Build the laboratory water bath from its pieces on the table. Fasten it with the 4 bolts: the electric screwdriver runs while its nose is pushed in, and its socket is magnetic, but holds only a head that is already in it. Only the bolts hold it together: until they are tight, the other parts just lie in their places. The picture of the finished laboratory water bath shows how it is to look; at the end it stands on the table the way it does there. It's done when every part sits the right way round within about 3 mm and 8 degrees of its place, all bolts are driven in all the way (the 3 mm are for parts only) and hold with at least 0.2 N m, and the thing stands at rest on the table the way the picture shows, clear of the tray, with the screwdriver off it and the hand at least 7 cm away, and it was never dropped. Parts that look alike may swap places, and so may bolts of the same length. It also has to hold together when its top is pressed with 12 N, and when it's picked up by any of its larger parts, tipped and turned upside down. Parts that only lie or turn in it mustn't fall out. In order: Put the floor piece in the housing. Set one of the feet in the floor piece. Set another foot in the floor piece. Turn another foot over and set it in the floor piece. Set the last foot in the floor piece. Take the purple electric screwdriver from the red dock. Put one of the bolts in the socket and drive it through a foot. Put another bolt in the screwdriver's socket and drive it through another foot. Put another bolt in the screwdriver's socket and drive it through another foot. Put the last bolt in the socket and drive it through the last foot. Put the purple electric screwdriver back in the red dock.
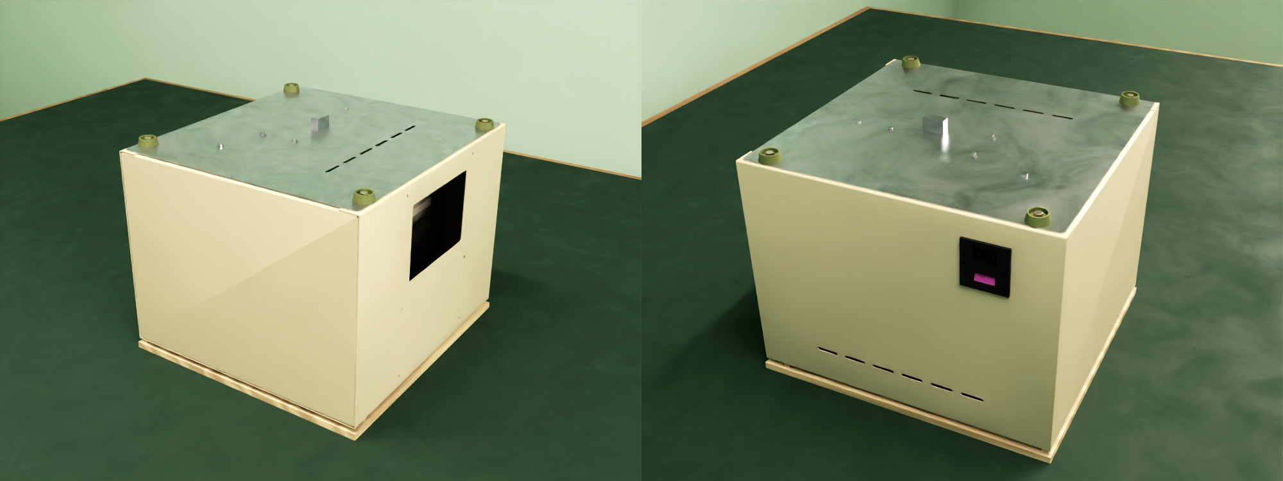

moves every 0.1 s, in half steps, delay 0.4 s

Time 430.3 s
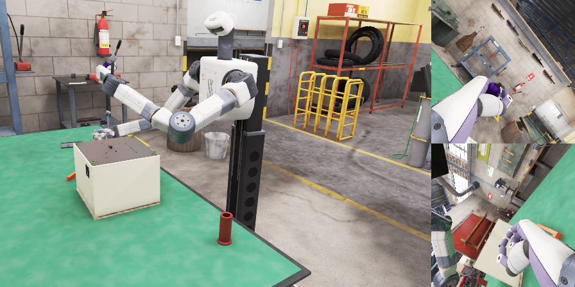C519 R386623616564479426425499434000t518539606i519552608m507543568r490541561l479540555e435626721 L391550634525492597596513477000t535437603i520463569m505464569r491468565l478470562e473592555

R500460500500490500500 L495540498
R502476499 L497522499
hold
Lr499489486l500489483
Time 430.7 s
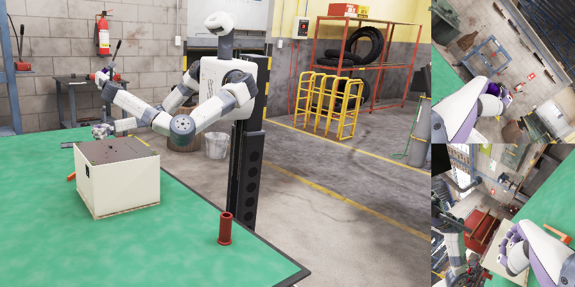C519 R386613616572478434432500426000t518539606i519552608m507543568r490541561l479540555e429622720 L389559633525491597597511477000t535437603i520463569m505464569r491468565l478470562e474597557

hold
hold
hold
Ri500499500 Li501492490
